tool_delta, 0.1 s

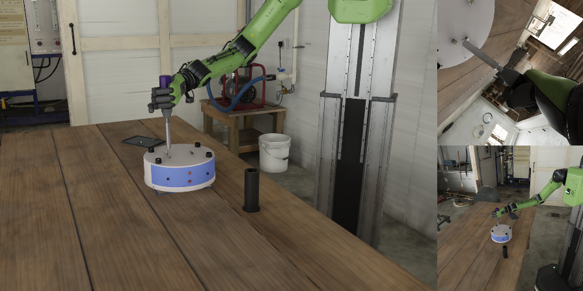R -212 251 1176, -94 13 -31, 33 17 -93, 0, tips 36 65 102, 20 38 68, 6 37 68, -9 33 64. Base. Camera 508, 0 31 95, 100 1 0

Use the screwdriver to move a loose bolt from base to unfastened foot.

R500499498500501500500t498503498i500507488m499508487r498510485 B500500500
